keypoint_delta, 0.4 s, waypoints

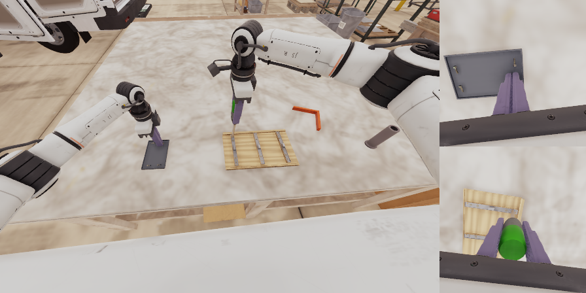R 60 401 418, -2 100 4, -8 -4 100, 37. L -274 540 392, 0 100 0, -13 0 99, 2. Base. Camera 555, 0 82 57, 100 0 0

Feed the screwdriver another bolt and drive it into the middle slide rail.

R506511428497500576499476552 L500498500501500496499500504 B500500500
